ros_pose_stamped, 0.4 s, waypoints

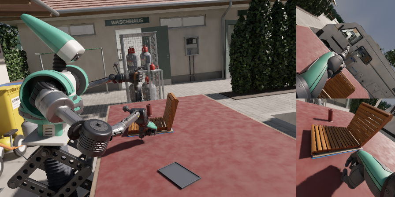R 444 1 23, -21 23 -95, 74 67 0, 0, tips 18 36 107, 18 58 108, 6 43 74, -10 40 66, -21 39 60. L 494 338 329, 54 -84 0, -84 -54 0, 0, tips 66 -95 79, 21 -43 77, 5 -39 75, -11 -36 73, -28 -42 75. Base. Camera 358 -1040 481, 12 97 -22, 99 -14 -9
right_pose: {position: {x: 0.4437, y: 0.0007, z: 0.0232}, orientation: {x: -0.401, y: -0.902, z: -0.066, w: 0.144}}
right_gripper: {position: 0.0000}
right_thumb: {thumb_x: 0.0177, thumb_y: 0.0356, thumb_z: 0.1066}
right_index: {index_x: 0.0185, index_y: 0.0579, index_z: 0.1077}
right_middle: {middle_x: 0.0062, middle_y: 0.0434, middle_z: 0.0740}
right_ring: {ring_x: -0.0100, ring_y: 0.0400, ring_z: 0.0661}
right_little: {little_x: -0.0213, little_y: 0.0393, little_z: 0.0596}
left_pose: {position: {x: 0.4944, y: 0.3381, z: 0.3293}, orientation: {x: 0.620, y: -0.338, z: 0.623, w: 0.337}}
left_gripper: {position: 0.0000}
left_thumb: {thumb_x: 0.0662, thumb_y: -0.0947, thumb_z: 0.0795}
left_index: {index_x: 0.0215, index_y: -0.0434, index_z: 0.0766}
left_middle: {middle_x: 0.0047, middle_y: -0.0389, middle_z: 0.0749}
left_ring: {ring_x: -0.0111, ring_y: -0.0355, ring_z: 0.0728}
left_little: {little_x: -0.0285, little_y: -0.0419, little_z: 0.0748}
base: {forward: 0.0000, left: 0.0000, turn_left: 0.000}

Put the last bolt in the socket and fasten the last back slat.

right_pose: {position: {x: 0.4364, y: 0.0076, z: 0.0167}, orientation: {x: -0.401, y: -0.902, z: -0.066, w: 0.144}}
right_thumb: {thumb_x: 0.0178, thumb_y: 0.0357, thumb_z: 0.1066}
right_index: {index_x: 0.0184, index_y: 0.0578, index_z: 0.1076}
right_middle: {middle_x: 0.0066, middle_y: 0.0435, middle_z: 0.0740}
right_ring: {ring_x: -0.0100, ring_y: 0.0400, ring_z: 0.0662}
right_little: {little_x: -0.0211, little_y: 0.0393, little_z: 0.0597}
left_pose: {position: {x: 0.4942, y: 0.3382, z: 0.3297}, orientation: {x: 0.622, y: -0.339, z: 0.621, w: 0.336}}
left_thumb: {thumb_x: 0.0652, thumb_y: -0.0955, thumb_z: 0.0789}
left_index: {index_x: 0.0215, index_y: -0.0436, index_z: 0.0729}
left_middle: {middle_x: 0.0048, middle_y: -0.0404, middle_z: 0.0700}
left_ring: {ring_x: -0.0112, ring_y: -0.0371, ring_z: 0.0684}
left_little: {little_x: -0.0285, little_y: -0.0417, little_z: 0.0735}
base: {forward: 0.0000, left: -0.0001, turn_left: 0.000}
